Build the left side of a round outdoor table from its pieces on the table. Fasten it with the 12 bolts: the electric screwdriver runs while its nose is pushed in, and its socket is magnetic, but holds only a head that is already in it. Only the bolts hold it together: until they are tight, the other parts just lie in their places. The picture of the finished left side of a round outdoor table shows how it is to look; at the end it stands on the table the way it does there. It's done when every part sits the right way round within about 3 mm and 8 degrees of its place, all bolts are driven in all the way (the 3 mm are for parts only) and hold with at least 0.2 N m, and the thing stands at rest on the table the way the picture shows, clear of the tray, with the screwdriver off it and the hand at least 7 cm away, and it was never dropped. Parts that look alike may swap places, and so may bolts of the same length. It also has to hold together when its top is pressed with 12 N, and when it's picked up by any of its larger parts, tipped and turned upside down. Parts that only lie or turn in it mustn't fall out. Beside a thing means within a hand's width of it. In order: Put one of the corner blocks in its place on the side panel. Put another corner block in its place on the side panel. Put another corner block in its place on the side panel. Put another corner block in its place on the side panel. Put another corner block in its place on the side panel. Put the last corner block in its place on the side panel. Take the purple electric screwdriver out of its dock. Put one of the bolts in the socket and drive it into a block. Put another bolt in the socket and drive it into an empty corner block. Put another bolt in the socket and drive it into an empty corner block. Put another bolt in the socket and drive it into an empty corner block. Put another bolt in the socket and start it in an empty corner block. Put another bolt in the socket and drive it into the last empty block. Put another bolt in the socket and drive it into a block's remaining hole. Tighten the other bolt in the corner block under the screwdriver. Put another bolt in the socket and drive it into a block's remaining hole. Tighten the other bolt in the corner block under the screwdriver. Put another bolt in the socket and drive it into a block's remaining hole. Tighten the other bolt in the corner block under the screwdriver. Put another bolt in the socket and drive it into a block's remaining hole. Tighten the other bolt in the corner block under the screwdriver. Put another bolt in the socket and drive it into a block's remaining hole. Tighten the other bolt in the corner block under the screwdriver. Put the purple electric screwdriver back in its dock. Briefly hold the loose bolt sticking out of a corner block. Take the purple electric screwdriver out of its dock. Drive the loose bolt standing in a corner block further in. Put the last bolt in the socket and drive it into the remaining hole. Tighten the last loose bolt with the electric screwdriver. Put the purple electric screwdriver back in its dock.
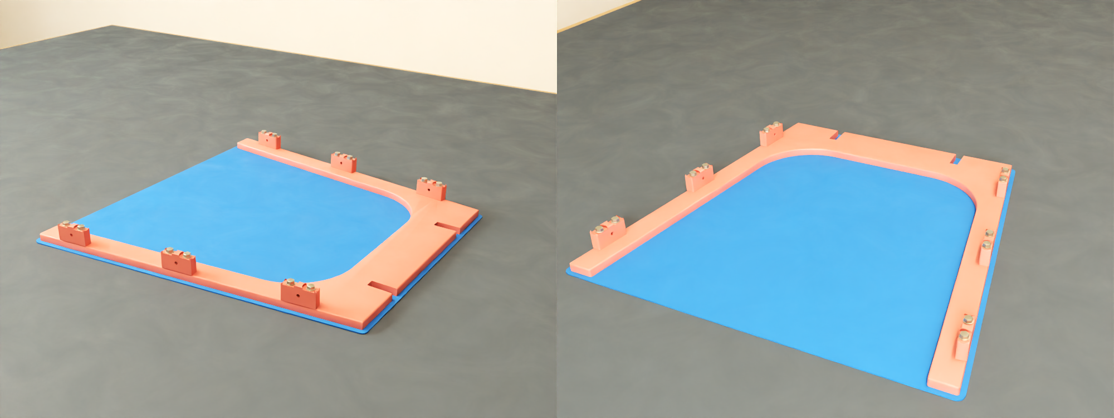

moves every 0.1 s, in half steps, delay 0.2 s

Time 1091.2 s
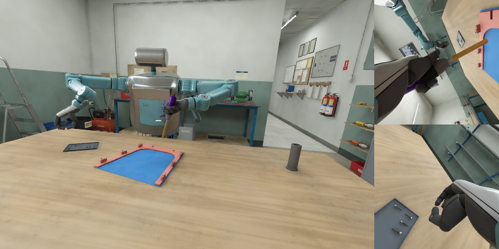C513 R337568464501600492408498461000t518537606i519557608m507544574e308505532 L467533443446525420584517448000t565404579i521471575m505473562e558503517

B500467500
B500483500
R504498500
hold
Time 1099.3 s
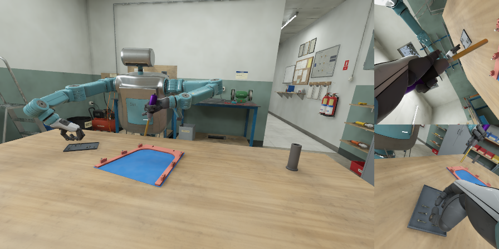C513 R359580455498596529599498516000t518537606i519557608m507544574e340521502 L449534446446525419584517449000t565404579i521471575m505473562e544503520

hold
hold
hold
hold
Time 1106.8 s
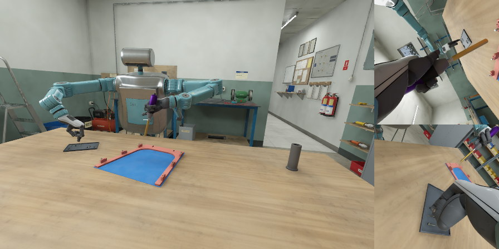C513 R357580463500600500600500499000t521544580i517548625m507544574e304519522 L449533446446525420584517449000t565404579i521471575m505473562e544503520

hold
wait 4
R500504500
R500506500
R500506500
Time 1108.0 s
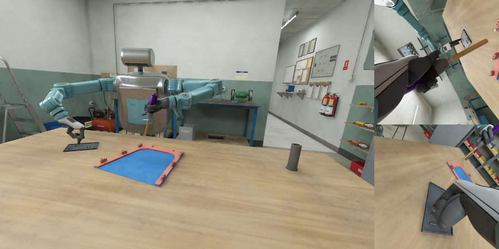C513 R357582462500600500600500499000t521544580i517548625m507544574e304520522 L449533446446525420584517449000t565404579i521471575m505473562e544503520

R500506500
R500506500
R501506502
R500500500
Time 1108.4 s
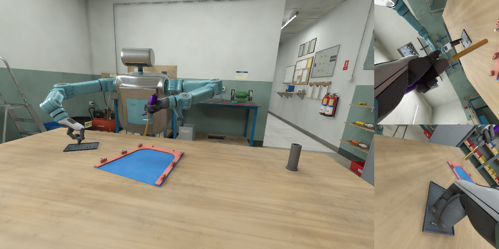C513 R357584462500600500600500499000t521544580i517548624m507544574e304521522 L449533446446525420584517449000t565404579i521471575m505473562e544503520

hold
R500500500
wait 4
Ri500501500
hold
R500498500
hold
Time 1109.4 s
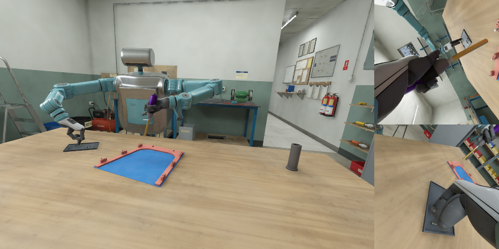C513 R357584462500600500600500499000t521544580i518546624m507544574e304521522 L449533446446525420584517449000t565404579i521471575m505473562e544503520

R503498501i500502501
R507500501
R511500500
R511500500
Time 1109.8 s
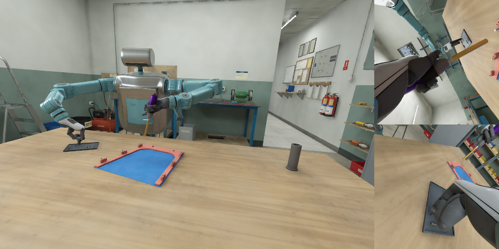C513 R358583463500600500600500499000t521544580i518547624m507544574e304521522 L449533446446525420584517449000t565404579i521471575m505473562e544503520

R511500500
R509496500
R506486499
R502472499
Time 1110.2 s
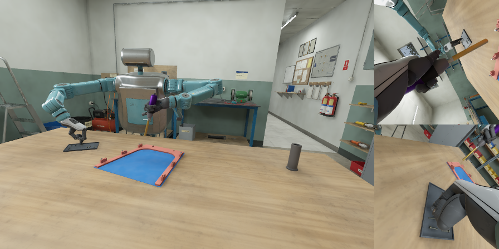C513 R360583462500600500600500499000t521544580i518548625m507544574e305521521 L449533446446525420584517449000t565404579i521471575m505473562e544503520

R497460499
R496458502
R498468501
R500480500
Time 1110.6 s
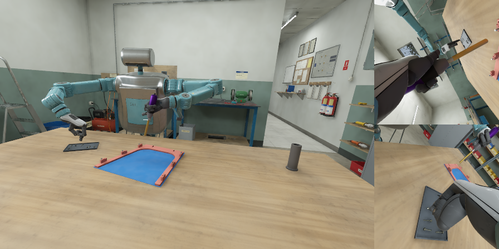C513 R360576462500600500600500499000t521544580i518548625m507544574e304518521 L449533446446525420584517449000t565404579i521471575m505473562e544503520

hold
R498498501
hold
R500500500
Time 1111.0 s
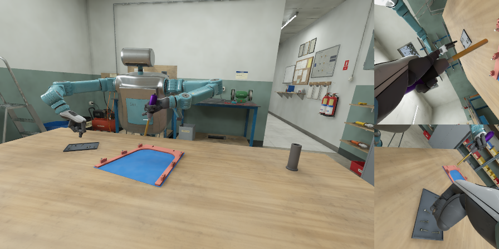C513 R360573462500600500600500499000t521544580i518548625m507544574e304517522 L449533446446525420584517449000t565404579i521471575m505473562e544503520

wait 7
Rt500501506i499508502
Rt498495525i497522504
Rt496473542i497543503
Rt495450537i498545500
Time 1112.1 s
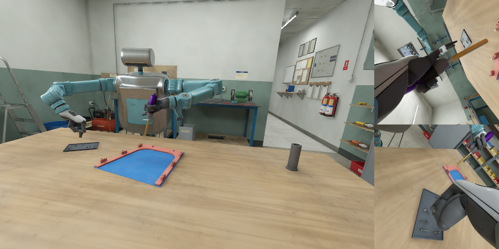C513 R360573462500600500600500499000t521544588i517554626m507544574e304517522 L449533446446525420584517449000t565404579i521471575m505473562e544503520

Rt496449518i500539495
Rt499470502
Rt499487498
Rt500494499
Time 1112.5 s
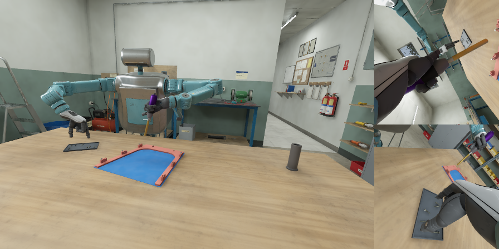C513 R360573462500600500600500499063t516494624i515599626m507544574e304517522 L449533446446525420584517449000t565404579i521471575m505473562e544503520

hold
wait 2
Rt500502500i500499500
R502500499502502499500t500507501i500494500
R503500497505504498500t500512501i500490500
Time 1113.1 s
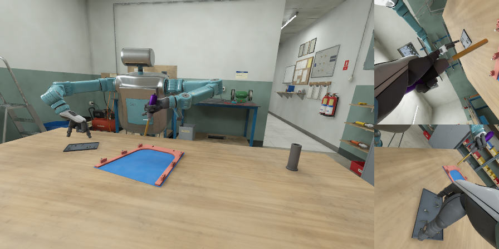C513 R360573462500600500600500499068t516488623i515600626m507544574e304517522 L449533446446525420584517449000t565404579i521471575m505473562e544503520

R508500492512506497500t500514500
R510500489516510497500t500513494i500492491
R511506486521514497500t500513486i500490484
R511512484524516496500t500512484i500490483
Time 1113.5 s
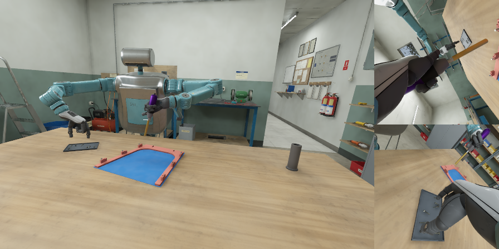C513 R361573461502600508600498494047t516504623i515588624m507544574e307517519 L449533446446525419584517449000t565404579i521471575m505473562e544503520

R509520485524514496500t500510488i501490490e536508473
R510524487521512497500t501511494i502489496
R507524490514510498500t501510497i501490499
R505522496508506499500t501512499i501488500
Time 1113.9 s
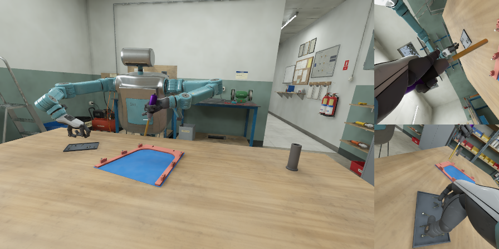C513 R364577459507597525599498483025t516518607i516574608m507544574e314519513 L449533446446525419584517449000t565404579i521471575m505473562e544503520

R502514499t501508500i501488500
Ri501490500
R500500500500500500500t501504500
Rt500506500
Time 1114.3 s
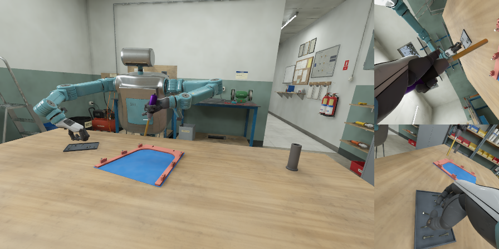C513 R365580458508596528598497481007t517530607i518560608m507544574e316522512 L449533446446525420584517449000t565404579i521471575m505473562e544503520

Rt500503500
Rt500498499i501497499m500500499
Rt500500498i501495498m500500497
Rt500502497i501494497
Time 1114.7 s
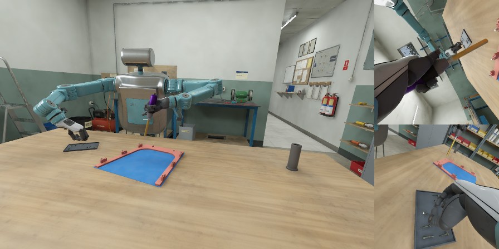C513 R365580458508596528598497481002t518533607i519557608m507544574e316522512 L449533446446525420584517449000t565404579i521471575m505473562e544503520

Rm500500497
Rt500503499i500499499m500500497
Rt500501502i499505502m499500502
Rt500501502i499506503m499500502
